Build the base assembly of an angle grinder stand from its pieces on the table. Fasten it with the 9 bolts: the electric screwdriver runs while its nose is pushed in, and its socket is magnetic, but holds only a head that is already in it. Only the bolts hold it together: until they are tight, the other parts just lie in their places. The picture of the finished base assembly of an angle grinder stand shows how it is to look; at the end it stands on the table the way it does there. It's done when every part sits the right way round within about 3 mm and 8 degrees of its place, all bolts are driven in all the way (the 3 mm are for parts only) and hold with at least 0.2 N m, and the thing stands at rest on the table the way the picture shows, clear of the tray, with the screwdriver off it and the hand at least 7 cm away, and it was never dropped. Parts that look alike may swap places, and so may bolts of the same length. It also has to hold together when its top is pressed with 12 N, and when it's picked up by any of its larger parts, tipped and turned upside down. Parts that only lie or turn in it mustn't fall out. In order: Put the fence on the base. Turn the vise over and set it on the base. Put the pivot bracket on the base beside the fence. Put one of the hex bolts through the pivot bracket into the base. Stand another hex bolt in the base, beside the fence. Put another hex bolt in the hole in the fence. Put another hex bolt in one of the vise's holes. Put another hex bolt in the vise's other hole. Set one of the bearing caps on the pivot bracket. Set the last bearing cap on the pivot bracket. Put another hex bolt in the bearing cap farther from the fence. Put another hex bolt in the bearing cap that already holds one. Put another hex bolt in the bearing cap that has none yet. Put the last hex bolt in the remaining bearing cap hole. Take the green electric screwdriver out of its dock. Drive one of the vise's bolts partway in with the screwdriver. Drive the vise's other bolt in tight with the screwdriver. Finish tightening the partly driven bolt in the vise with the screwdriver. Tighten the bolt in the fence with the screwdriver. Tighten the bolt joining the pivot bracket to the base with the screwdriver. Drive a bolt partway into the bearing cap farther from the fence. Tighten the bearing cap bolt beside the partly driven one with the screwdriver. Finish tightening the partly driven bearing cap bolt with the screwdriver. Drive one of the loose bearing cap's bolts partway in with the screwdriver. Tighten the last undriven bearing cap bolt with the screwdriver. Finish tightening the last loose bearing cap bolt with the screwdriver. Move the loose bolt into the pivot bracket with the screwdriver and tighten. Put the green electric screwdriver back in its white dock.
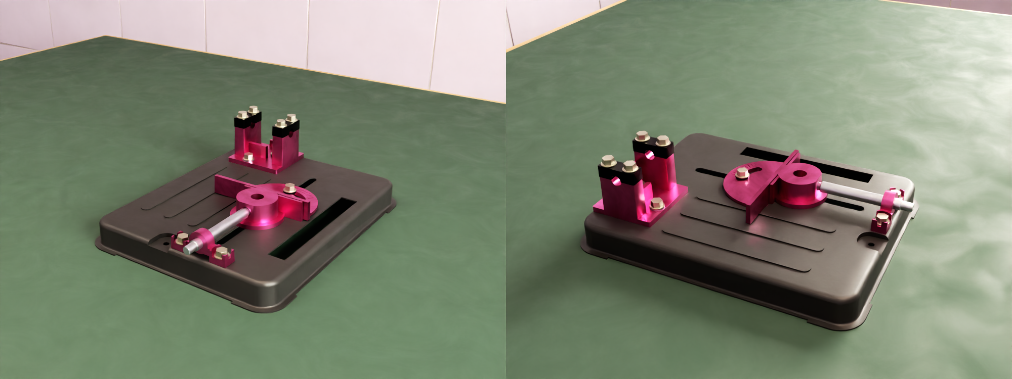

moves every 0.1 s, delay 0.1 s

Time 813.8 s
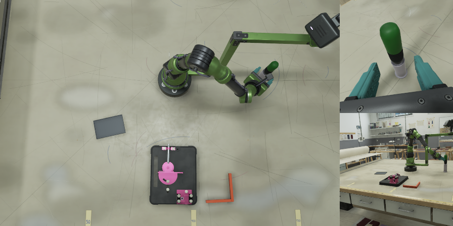C579 R612802353558556558571500430067e526714337

R509506509
R511509511
R513512513501500500500
R513512513
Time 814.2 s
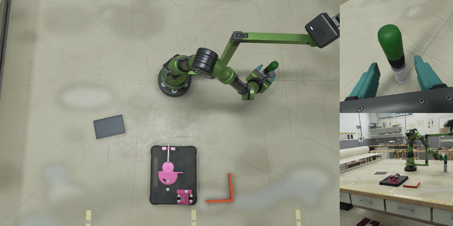C579 R616805357558556559571500430067e529716335

R510510511
R507507508
R505504505
R503502502
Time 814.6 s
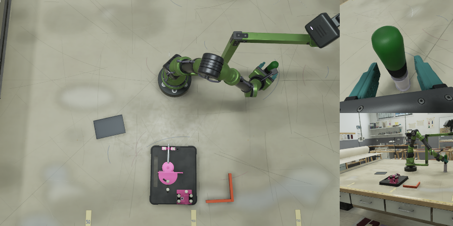C579 R620810362558556559571500430067e536719332

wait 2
R500500500500500500460
R500500500500500500460
R500500500500500500460
hold
R500500500500500500462
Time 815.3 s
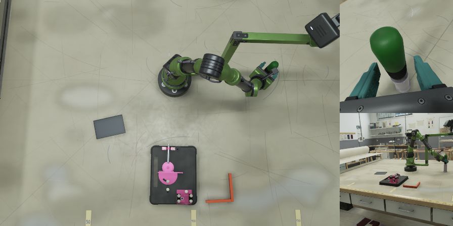C579 R620810362558556559571500430051e536719332

hold
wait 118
R500499500
R500496501
R500491501
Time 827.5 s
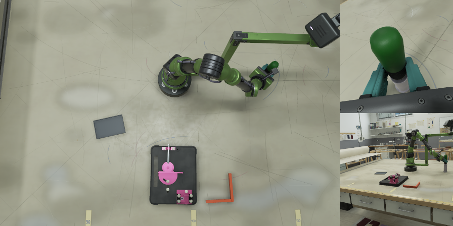C579 R620810362558556559571500430036e536719332

R500482500
R501475499
R501469499
R502466500
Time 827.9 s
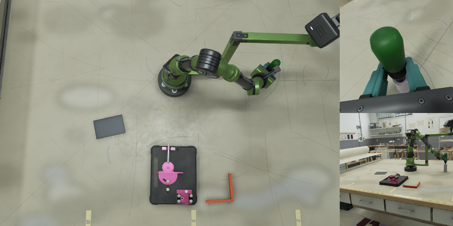C579 R620801362558556559571500430036e530715338

R501466500
R500466498
R499466496
R498467494500501499500
